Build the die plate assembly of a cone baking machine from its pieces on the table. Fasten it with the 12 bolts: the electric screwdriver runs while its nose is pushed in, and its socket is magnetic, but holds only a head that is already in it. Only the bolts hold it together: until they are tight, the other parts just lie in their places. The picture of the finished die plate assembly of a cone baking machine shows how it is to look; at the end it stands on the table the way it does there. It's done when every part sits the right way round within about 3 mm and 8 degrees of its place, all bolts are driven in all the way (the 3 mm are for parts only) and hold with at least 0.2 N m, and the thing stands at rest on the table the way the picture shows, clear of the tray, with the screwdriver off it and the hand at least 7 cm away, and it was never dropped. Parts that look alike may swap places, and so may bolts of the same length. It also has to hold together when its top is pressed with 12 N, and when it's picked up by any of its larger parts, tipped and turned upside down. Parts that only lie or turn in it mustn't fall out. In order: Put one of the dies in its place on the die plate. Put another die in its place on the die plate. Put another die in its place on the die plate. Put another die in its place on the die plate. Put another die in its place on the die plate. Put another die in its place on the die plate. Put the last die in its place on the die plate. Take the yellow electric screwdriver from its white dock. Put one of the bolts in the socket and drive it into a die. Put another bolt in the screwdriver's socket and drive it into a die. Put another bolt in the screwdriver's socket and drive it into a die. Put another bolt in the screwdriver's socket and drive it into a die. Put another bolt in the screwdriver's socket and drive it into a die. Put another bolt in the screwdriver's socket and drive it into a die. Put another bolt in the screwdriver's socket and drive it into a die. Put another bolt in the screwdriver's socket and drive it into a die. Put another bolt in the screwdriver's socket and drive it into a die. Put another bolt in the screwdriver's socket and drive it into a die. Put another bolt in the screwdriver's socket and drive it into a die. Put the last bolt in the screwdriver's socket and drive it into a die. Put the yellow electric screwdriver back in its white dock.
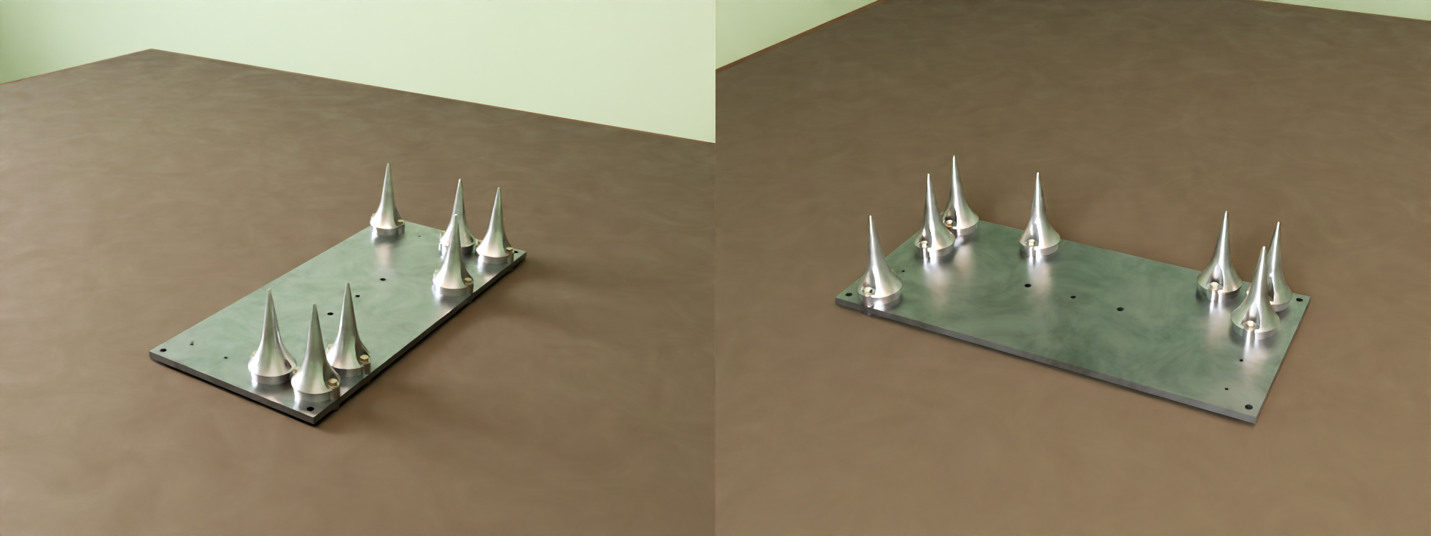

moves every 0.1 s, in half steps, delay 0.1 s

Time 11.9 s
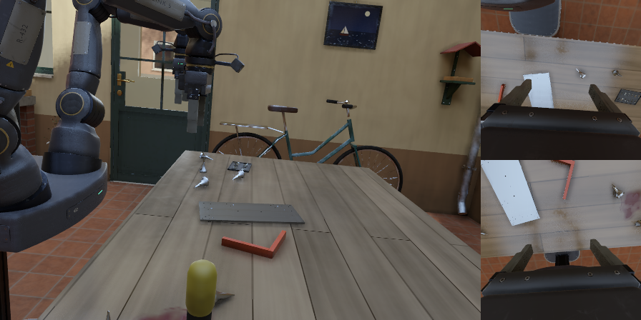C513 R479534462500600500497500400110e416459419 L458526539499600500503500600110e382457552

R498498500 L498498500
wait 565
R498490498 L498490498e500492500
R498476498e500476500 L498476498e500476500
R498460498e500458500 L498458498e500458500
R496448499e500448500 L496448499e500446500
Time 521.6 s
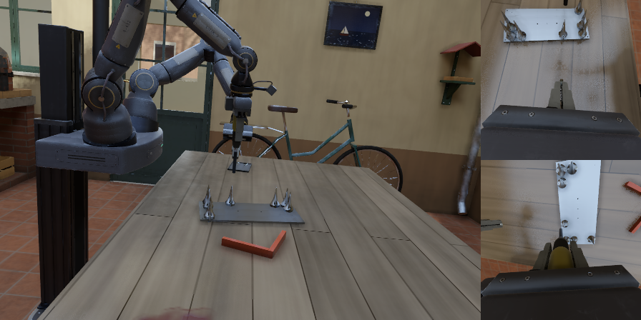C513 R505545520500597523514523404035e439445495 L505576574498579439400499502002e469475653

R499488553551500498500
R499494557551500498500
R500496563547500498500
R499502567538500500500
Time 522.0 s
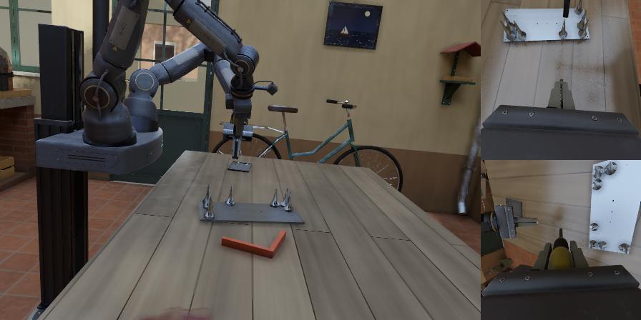C513 R505542531501583556515556418035e442449488 L505576574498579439400499502002e469475653

R499508569528500501500
R496518558518500501500
R495522542508502499500
R494516521
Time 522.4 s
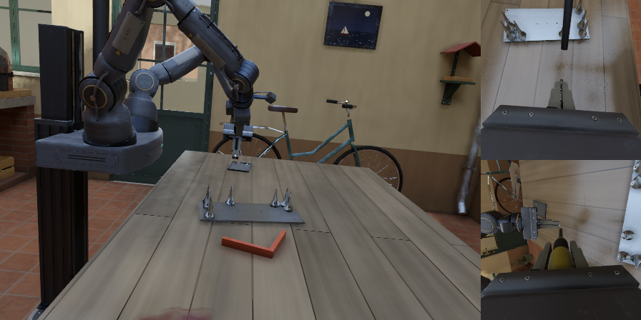C513 R506545544500571570515569430035e448453487 L505576574498579439400499502002e469475653

hold
R498498500
hold
hold
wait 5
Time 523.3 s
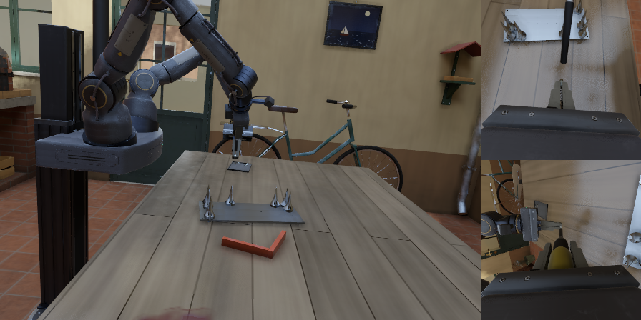C513 R505546546501571570514570430035e448453487 L505576574498579439400499502002e469475653

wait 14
R499504506
R499516518
R498522524
R497518520
R496512513
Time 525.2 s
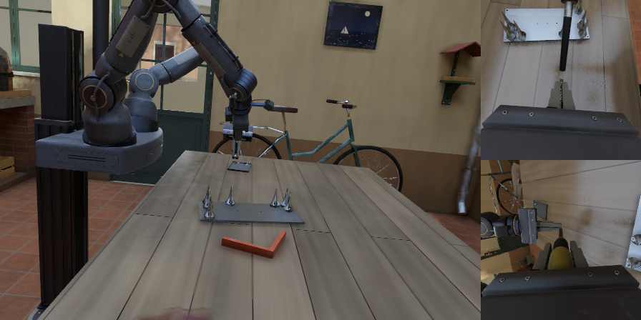C513 R506550549501571570514570430035e451455488 L505576574498579439400499502002e469475653

R496508510
R498506510 L498496500
R498506510
R498506510 L498498500
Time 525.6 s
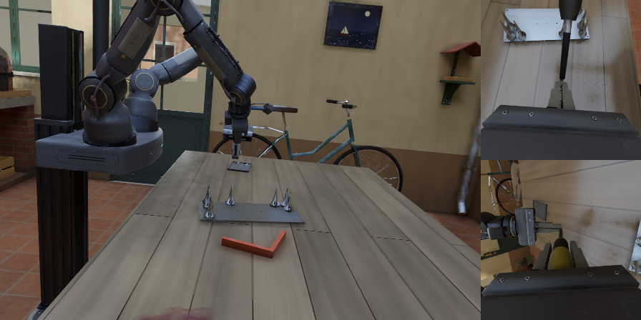C513 R505552552501571570514570430035e453456489 L505576574498579439400499502002e469475653

R498508512
R498506514
R498504514
R498502512
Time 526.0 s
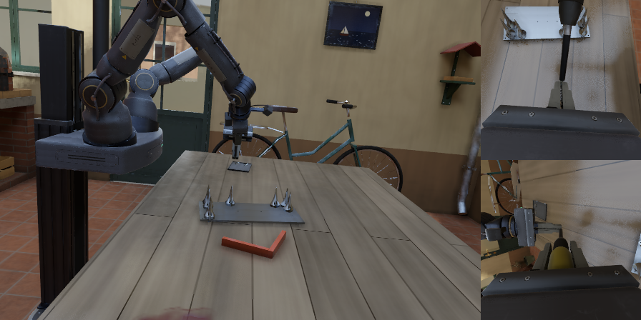C513 R505553553501571570514569429035e454456490 L505576575498580440400499502001e469475653

hold
R497500504
R497496495
R497496493
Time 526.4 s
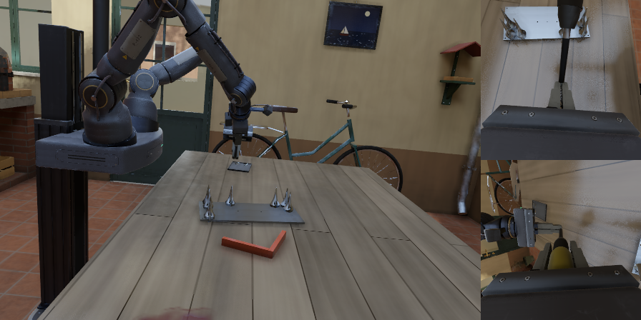C513 R505553553501571570514569429035e453456490 L505576575498580440400499502002e469475653

R496498497502500500500
hold
R498498502
hold
hold
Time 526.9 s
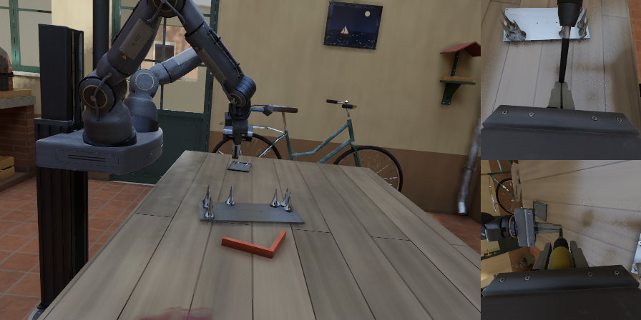C513 R505553553501571570514570430035e453456489 L505576574498580439400499502001e469475653

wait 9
L498498498500500500514
L498498498500500500508
hold
L498498498498500498500
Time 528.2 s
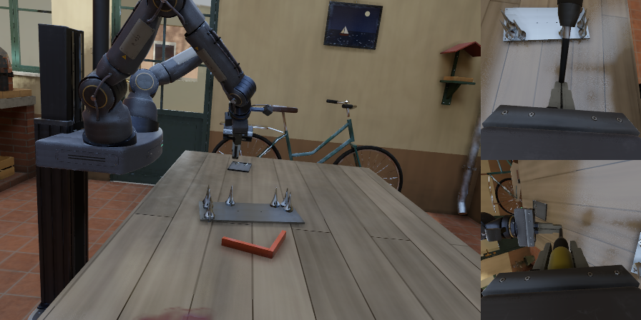C513 R505553553501571570514570430035e453456489 L505576574498580440400499502011e469475653

R498496500 L498496502
R496482485498500500500 L495482515
R496466465494498499500 L494464534500498502500
R497456445480500499500 L500462563505490507500
